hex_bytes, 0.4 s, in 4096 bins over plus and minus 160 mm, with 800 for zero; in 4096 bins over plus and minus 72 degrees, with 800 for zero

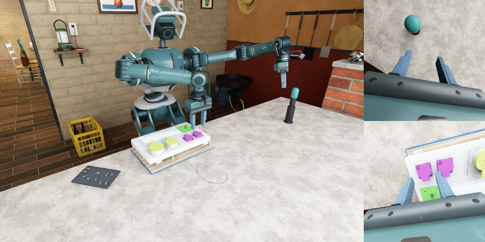R 68 416 831, 1 100 1, -82 1 -57, 46. L 535 307 1075, 17 98 -14, -43 -5 -90, 54. Base. Camera 530, 0 43 90, 100 1 0

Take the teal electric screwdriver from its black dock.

80080080080080080093E9996508698278B686D835800800800
